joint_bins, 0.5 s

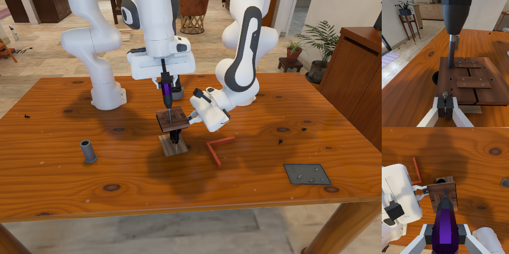R joints 16 -7 23 130 7 54 30, 447 -28 313, 0 6 -100, 10 -99 -6, 32. L joints 13 8 14 150 123 52 18, 436 59 153, 25 -89 -39, -96 -28 0, 2. Camera 1118 3 669, -78 6 -63, 7 100 1

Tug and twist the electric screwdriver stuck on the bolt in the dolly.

128 131 129 127 124 128 131 76 128 129 128 128 129 128 127 0
